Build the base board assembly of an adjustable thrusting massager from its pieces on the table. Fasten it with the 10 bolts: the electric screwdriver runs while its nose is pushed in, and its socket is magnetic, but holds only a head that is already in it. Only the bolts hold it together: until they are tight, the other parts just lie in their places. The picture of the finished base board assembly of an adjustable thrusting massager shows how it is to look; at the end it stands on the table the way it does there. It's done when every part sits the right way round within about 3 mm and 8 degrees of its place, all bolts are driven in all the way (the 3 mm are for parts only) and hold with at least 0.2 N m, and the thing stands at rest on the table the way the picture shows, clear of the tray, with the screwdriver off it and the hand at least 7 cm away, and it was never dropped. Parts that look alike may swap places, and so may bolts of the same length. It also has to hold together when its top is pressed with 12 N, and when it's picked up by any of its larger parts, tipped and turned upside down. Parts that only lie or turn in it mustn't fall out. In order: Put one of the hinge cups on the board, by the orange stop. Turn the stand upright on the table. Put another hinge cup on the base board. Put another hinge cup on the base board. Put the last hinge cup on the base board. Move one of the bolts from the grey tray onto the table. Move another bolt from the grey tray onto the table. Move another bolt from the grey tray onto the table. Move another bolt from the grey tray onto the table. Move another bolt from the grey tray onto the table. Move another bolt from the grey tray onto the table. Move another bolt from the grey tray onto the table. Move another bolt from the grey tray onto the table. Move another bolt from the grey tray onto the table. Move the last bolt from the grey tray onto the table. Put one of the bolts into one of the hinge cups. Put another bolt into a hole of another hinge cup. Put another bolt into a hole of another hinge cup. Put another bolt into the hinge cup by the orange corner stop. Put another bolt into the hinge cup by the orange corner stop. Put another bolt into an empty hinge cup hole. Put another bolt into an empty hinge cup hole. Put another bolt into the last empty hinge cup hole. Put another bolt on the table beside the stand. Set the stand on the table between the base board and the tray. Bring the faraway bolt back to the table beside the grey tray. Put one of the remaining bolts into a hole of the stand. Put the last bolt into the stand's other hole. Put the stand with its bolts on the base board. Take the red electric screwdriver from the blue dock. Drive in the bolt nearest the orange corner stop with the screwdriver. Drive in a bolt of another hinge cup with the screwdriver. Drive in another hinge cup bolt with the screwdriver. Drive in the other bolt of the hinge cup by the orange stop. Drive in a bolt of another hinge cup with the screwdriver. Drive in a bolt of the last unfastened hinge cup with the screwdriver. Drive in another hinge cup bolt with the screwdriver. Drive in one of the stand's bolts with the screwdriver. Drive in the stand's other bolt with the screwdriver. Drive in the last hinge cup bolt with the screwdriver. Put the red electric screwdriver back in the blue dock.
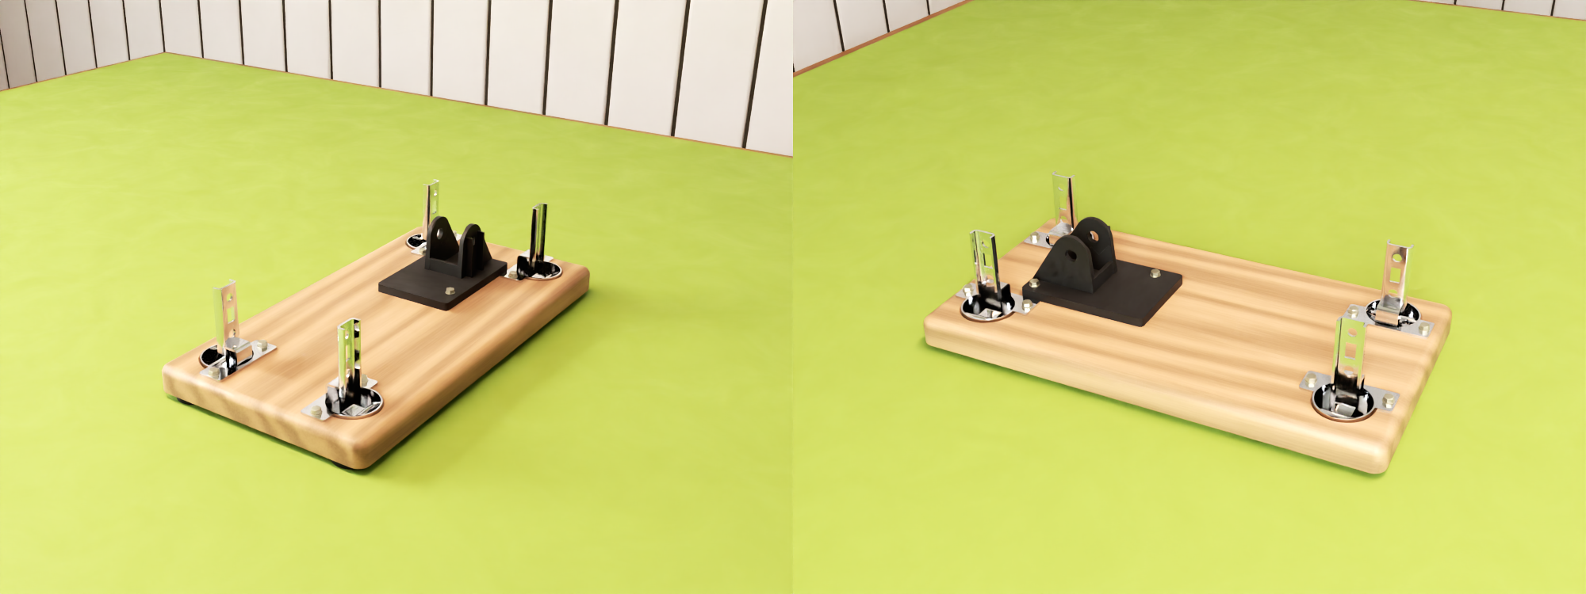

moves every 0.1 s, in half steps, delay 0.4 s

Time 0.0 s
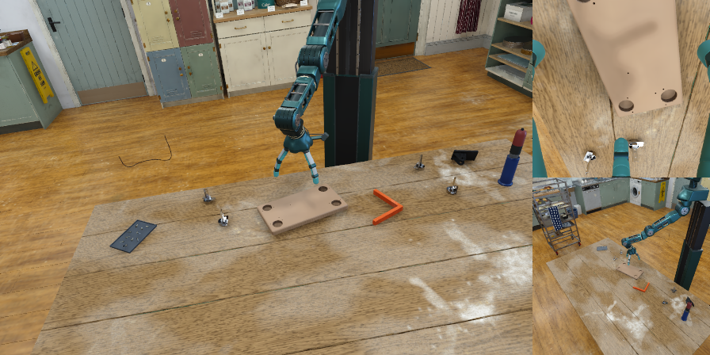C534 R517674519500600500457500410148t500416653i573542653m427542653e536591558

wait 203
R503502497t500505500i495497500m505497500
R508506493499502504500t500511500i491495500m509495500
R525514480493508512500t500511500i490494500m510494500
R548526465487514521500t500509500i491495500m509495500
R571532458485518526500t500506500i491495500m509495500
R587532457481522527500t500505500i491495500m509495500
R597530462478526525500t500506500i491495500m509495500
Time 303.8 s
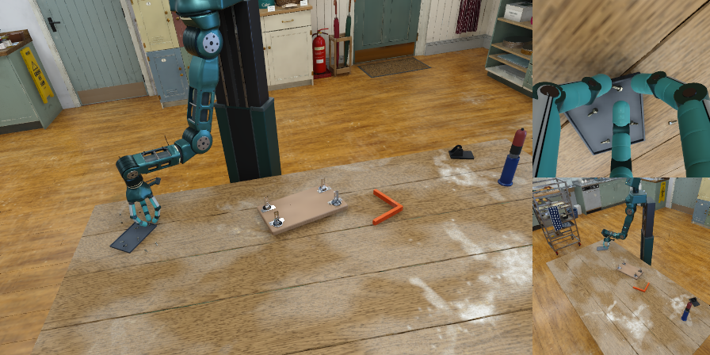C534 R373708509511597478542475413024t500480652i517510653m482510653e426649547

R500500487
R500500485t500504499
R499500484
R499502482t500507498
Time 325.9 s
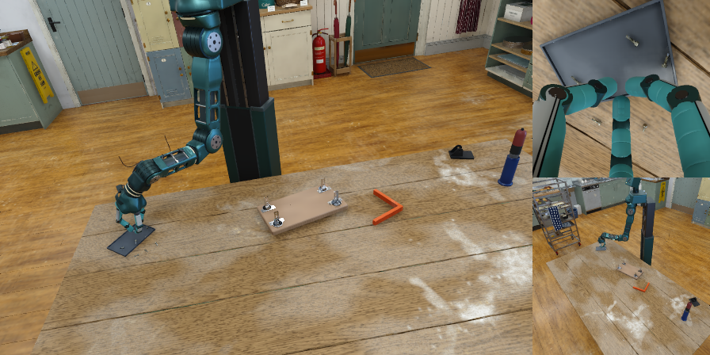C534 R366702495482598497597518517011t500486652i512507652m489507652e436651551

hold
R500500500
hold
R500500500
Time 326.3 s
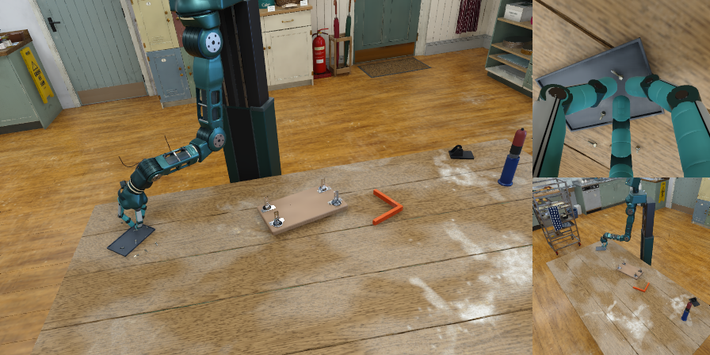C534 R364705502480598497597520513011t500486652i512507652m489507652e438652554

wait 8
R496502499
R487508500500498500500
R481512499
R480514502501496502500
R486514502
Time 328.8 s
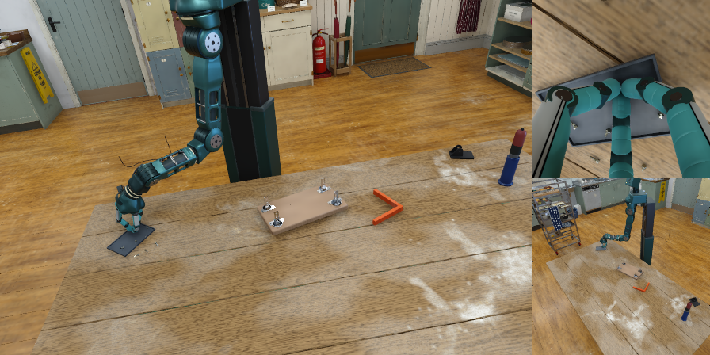C534 R360710502479598496597521515001t500491652i508505652m493504652e436651553

Rt500515492i483490489m517490489
Ri485491490
hold
R500500500
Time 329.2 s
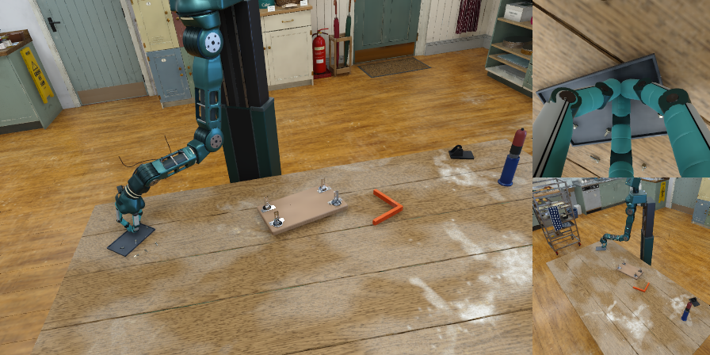C534 R360710502479598496597521515000t500491653i506504652m494503652e436651553

R500498500
R500492500
R500484500m516491489
R510476499
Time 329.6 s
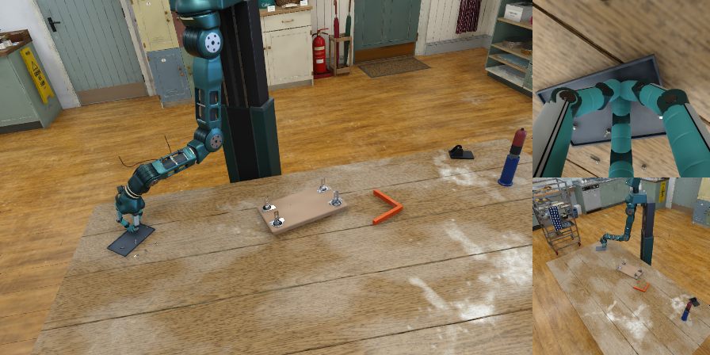C534 R360710502479598496597521515000t500492653i505503652m495503652e436651553

R527468500
R529472500
R515486500
hold
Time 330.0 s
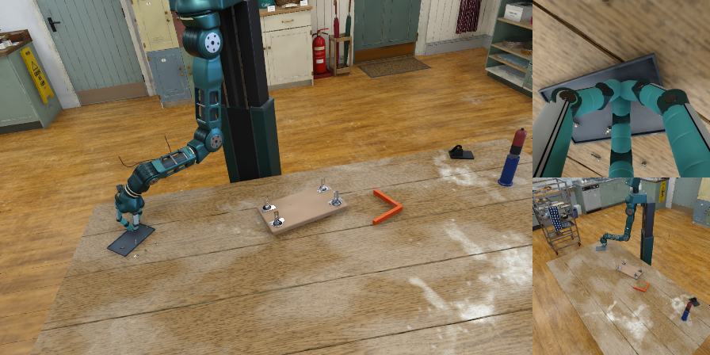C534 R360708502479598496597521515000t500492653i505503652m496503652e436651553

hold
hold
hold
hold
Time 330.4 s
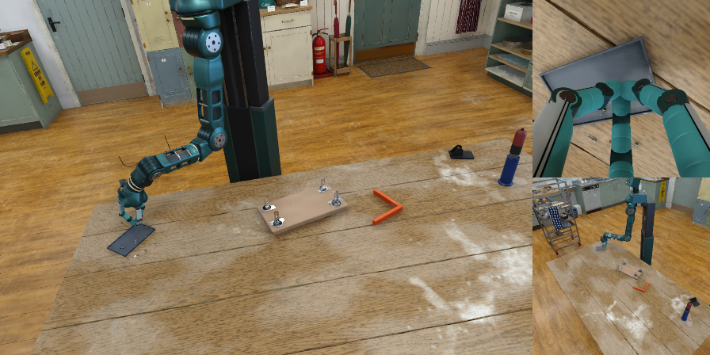C534 R364703502479598496596521515000t500492653i505503652m496503652e439652555

hold
hold
hold
hold
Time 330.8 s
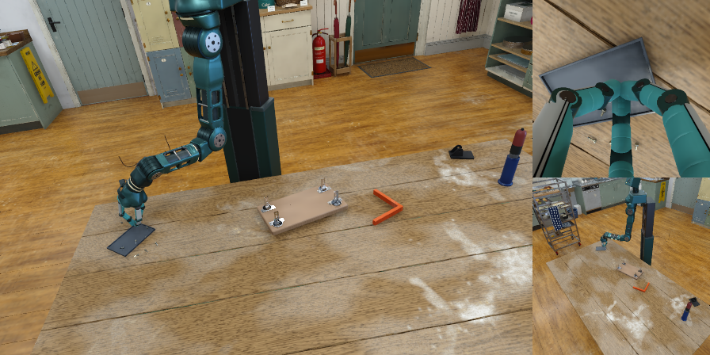C534 R364703502479598497597521515000t500492653i505503652m496503652e439652555

R498498499
R491498498
R472496498501502498500
R451494498501504496500
R436496496500504494500
R429498494500504494500
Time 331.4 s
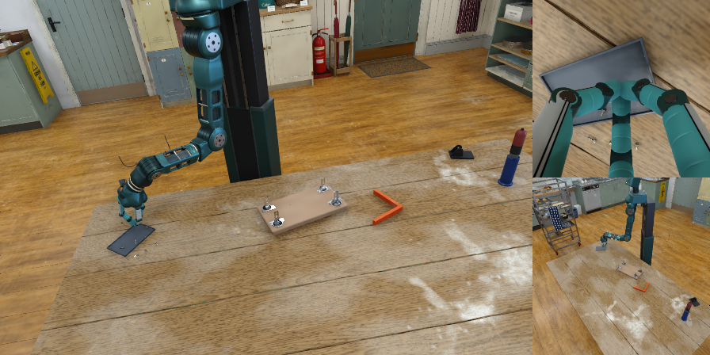C534 R364703502479598496597521515000t500492653i505503652m496503652e438652555

R427502493500504494500
R429508494500504494500
R432516496500506494500
R434520497501506496500
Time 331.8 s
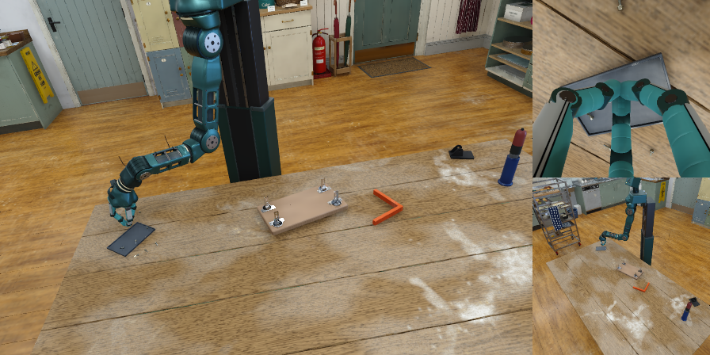C534 R355702501482598497597518513000t500492653i505503652m496503652e431650549

R447518497501504498500
R464516498
R482516501500500500500
R494516502
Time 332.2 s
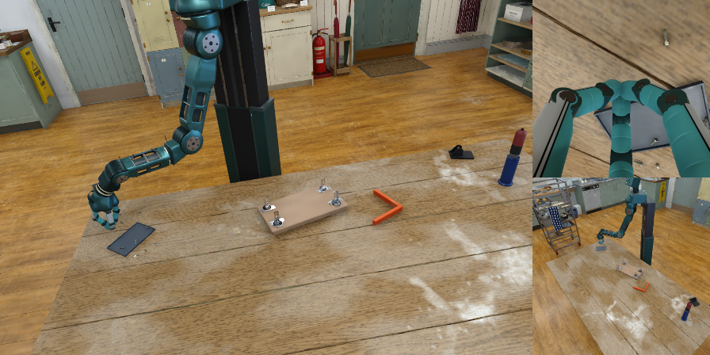C534 R339704500488599498599512510000t500492653i505503652m496503652e417644542

R500512500
R502510499
hold
hold
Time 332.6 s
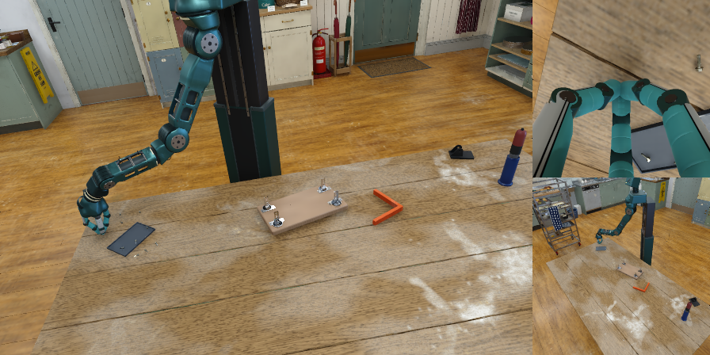C534 R331708500490599499599510508000t500492653i505503652m496503652e408639538

R500500500t500512494i488493492m513493491
Rt500504497i497498497m504498496
Rt500496499i505503500m495503500
Rt500495500i507504501m493504501
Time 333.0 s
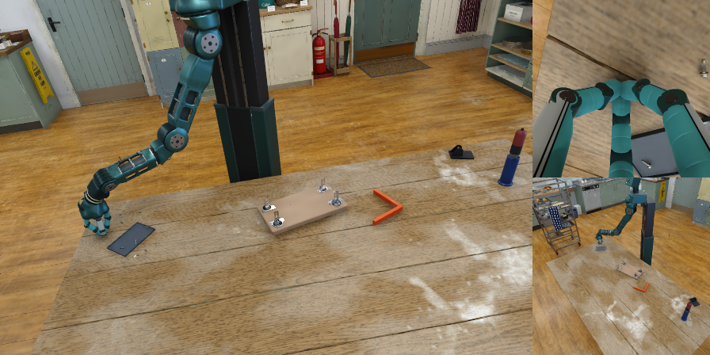C534 R331710500489599499599511508000t500492653i505503652m496503652e408639537

hold
hold
Rt500499500
hold
